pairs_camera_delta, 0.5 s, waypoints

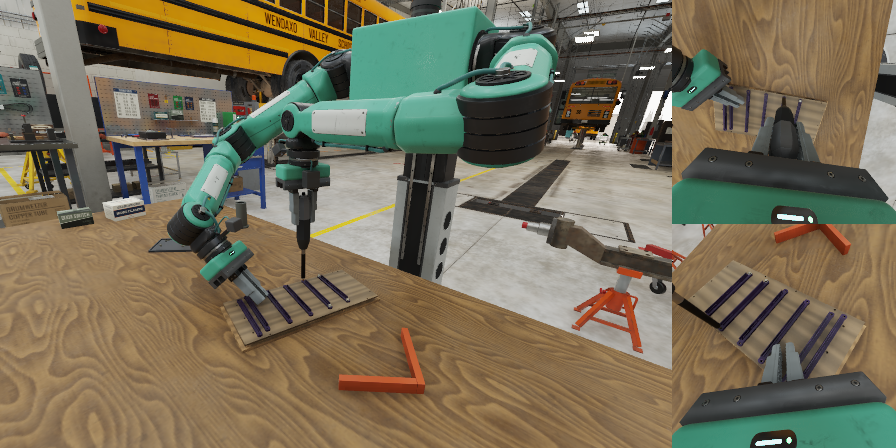R -164 154 647, 66 74 10, -21 31 -93, 7. L -75 -14 684, -4 94 33, 83 -15 54, 30. Base. Camera 1155, 4 -94 -33

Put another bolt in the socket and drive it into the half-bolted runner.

R: position x=+0 y=+1 z=+1 rotation rx=+0.0 ry=-0.1 rz=+0.0 grip=+1 | L: position x=-1 y=+2 z=+0 rotation rx=-0.1 ry=+0.1 rz=+0.1 grip=-10 | base forward=+0 left=+0 turn_left=+0.0
